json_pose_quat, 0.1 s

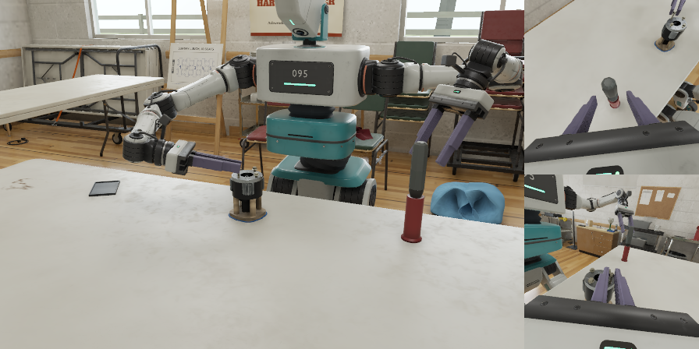R 475 -44 144, -37 91 -18, 93 38 0, 13. L 387 405 202, 46 -35 -82, -61 -79 -1, 70. Base. Camera 1467 507 515, -85 -41 -33, -43 90 -1
{"right": {"position": [0.475, -0.044, 0.144], "rotation": [0.531, -0.430, -0.638, -0.355], "gripper": 0.013}, "left": {"position": [0.387, 0.405, 0.202], "rotation": [0.094, 0.901, -0.311, 0.287], "gripper": 0.070}, "base": [0.000, 0.000, 0.000]}

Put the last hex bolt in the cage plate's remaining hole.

{"right": {"position": [0.475, -0.044, 0.138], "gripper": 0.000}}
